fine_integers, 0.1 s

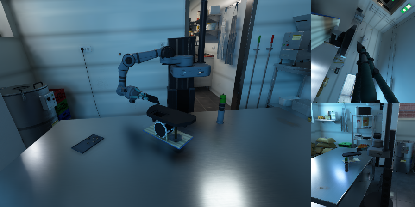R 368 -308 188, 72 70 0, -66 68 33, 8. Base. Camera 1290 -282 512, -93 2 -37, 4 100 -5
36797,-30841,18817,-3481,16004,8639,776,0,0,0

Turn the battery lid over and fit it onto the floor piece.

36775,-30939,18714,-1085,16775,10757,27,-1,-5,0
